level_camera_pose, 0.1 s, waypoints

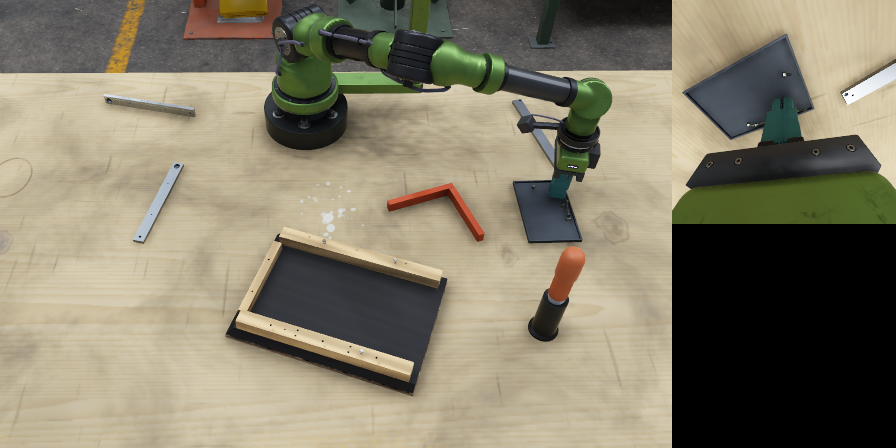R 414 963 892, 0 100 0, 21 0 98, 3. Camera 983, 0 77 64, 100 0 0
R604741473500600500521500598003

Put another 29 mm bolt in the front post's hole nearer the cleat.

R604740473500600500521500598004
